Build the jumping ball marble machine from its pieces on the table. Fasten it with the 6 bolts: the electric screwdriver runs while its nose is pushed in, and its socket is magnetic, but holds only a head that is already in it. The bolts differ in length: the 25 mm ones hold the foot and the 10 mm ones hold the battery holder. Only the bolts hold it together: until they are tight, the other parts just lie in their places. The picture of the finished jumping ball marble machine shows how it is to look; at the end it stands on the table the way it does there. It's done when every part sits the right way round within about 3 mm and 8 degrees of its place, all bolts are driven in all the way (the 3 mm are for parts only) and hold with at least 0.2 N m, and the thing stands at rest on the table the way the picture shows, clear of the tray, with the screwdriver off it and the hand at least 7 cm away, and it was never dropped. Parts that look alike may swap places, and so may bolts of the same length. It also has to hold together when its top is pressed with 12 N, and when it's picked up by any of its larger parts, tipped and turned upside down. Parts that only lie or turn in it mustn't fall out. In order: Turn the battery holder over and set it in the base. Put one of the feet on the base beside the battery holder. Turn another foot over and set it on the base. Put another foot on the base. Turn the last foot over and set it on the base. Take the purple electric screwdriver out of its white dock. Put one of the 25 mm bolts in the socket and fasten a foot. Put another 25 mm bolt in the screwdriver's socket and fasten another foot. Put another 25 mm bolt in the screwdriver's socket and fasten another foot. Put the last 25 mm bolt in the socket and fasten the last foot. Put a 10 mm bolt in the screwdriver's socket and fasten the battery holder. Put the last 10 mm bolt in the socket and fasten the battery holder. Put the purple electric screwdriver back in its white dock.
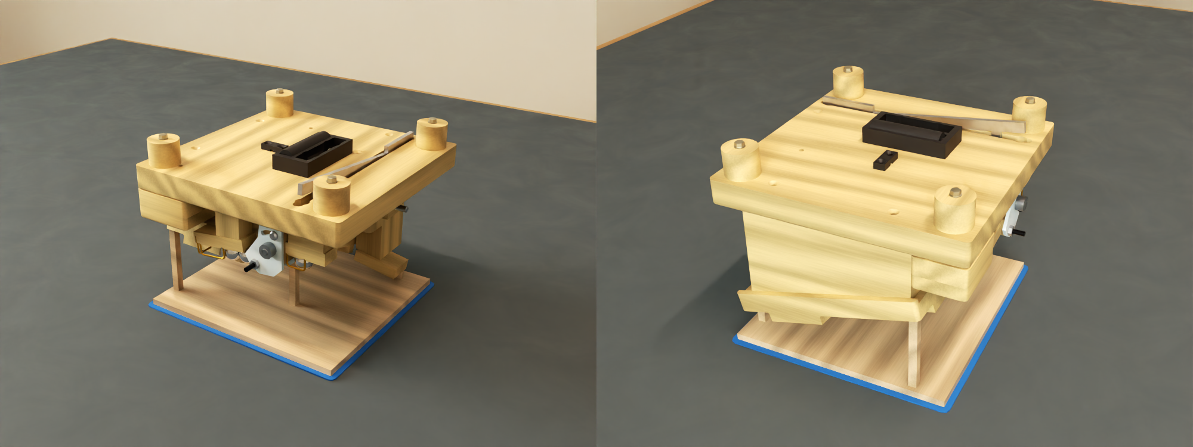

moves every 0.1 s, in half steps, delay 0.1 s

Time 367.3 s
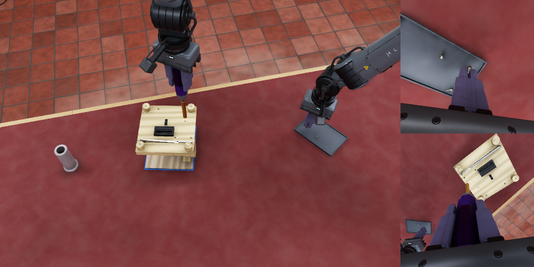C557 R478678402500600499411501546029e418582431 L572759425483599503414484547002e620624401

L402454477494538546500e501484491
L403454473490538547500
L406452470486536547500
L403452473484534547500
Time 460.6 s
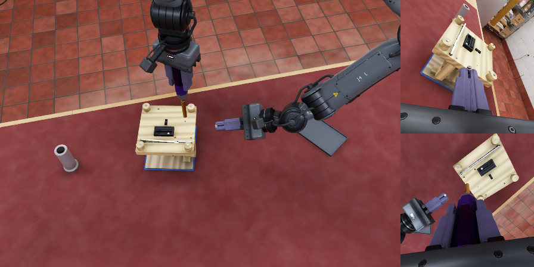C557 R478679402500600499411501545029e418582431 L496727402405529513505474596002e604639396

L429496496445516524500
L433500501461510517500
L442506504478504509500
L458506505491502505500
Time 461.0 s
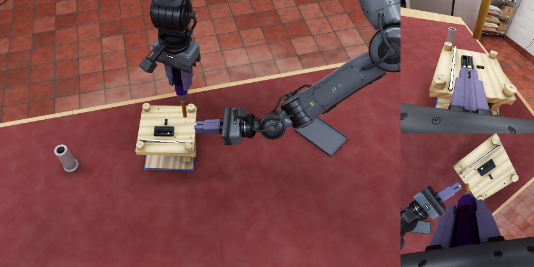C557 R478679402500600499411501545029e418582431 L482728402403521513514500599002e593647396

L474504504498500501500
L487502500
hold
hold
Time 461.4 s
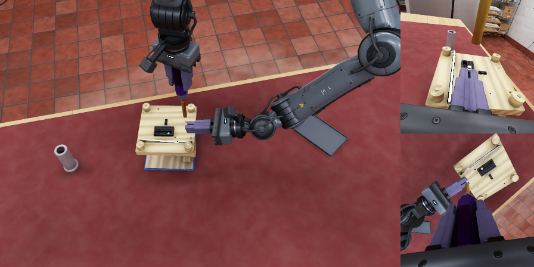C557 R478679402500600499411501545029e418582431 L479728403403521513513500599002e591649396

L500500500
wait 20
R500506500
R500518500
R500528500
R498532501
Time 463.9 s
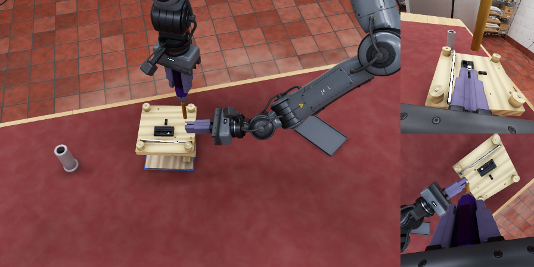C557 R478682402500600499411501545029e418584430 L479728403403521513513500599002e591649396

R497524499
R500514500
hold
R500500500
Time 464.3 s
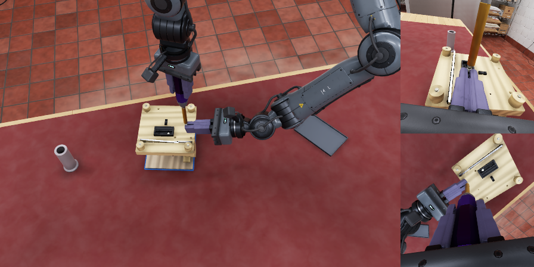C557 R478687402500600499411501545029e419587430 L479728403403521513513500599002e591649396

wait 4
R499498498
R499500498
R499502498
R499504498500480500500
R499502498500436500500
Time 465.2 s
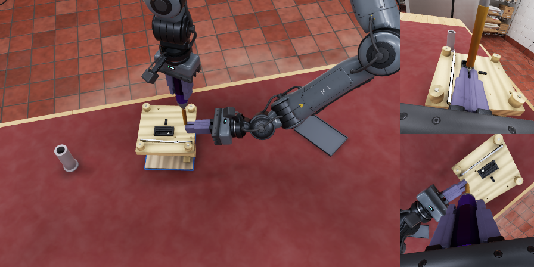C557 R478687402500600499406501534029e419587430 L479729403403521513513500599002e591649396

R499500498500402500500
R499500498500392500500e516466499
R498500501500390500500
R498500501500390500500
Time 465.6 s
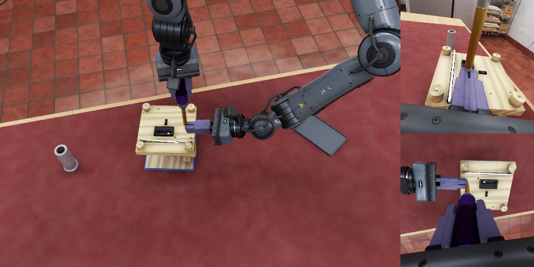C557 R478688401501600499407501464029e422581430 L479729403403521513513500599002e591649396

R500500500500432500500
R500500500500520500500
R500500500500586500500e487524500
R500502500500608500500
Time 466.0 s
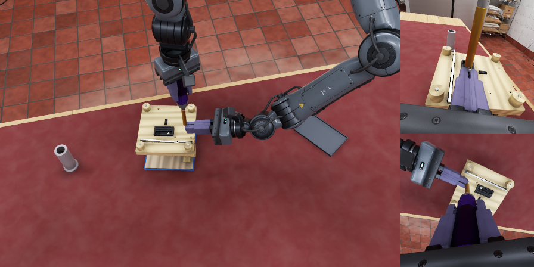C557 R478688401501600499406501465029e422581430 L479729402403522513514500599002e591649396

R500502500500610500500
R501502502500610500500
R500502500500588500500e494524500
R502502499500546500500
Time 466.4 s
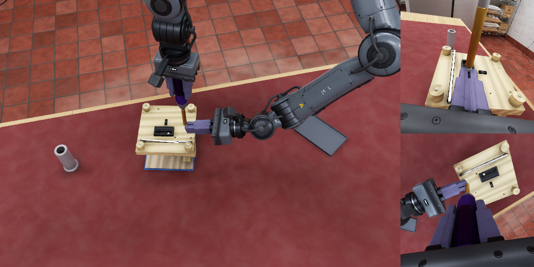C557 R478688402500600499409501541029e419588430 L479729403403522513514500599002e591649396

hold
R501504502
hold
L499496498
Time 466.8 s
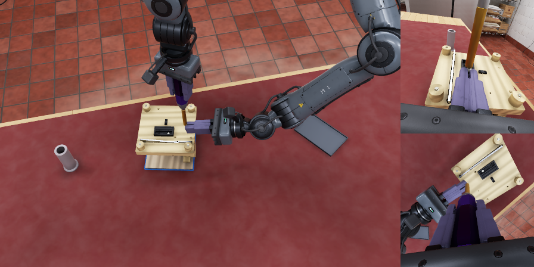C557 R478688402500600499411501546029e419588430 L479729402403522513514500599002e590649396

hold
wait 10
R500500500
R500494500
R500492500
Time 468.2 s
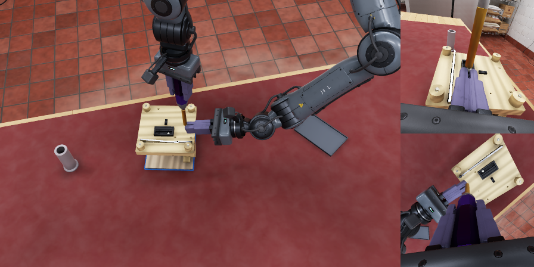C557 R478687402500600499411501546029e419587430 L479728402403521513513500599002e590649396

R500496500
R500500500 L503502501500500500500
hold
R500500500500478500500
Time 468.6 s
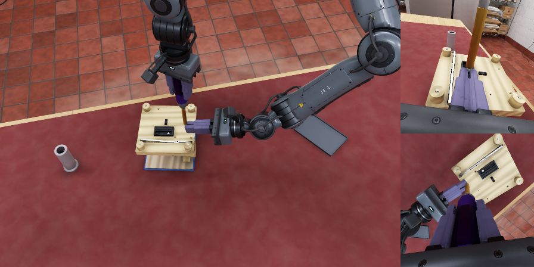C557 R478687402500600499411501546029e419588430 L479728402403521513513500599002e591649396

R498502501500434500500
R498502501500402500500
R500500500500392500500e518466498
R500500500500390500500
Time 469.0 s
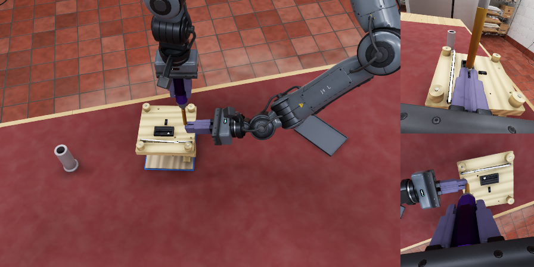C557 R478688401501600499404501473029e421583430 L479729402403521513513500599002e591649396

R500500500500390500500
R500502500500432500500
R500502500500520500500
R500502500500586500500
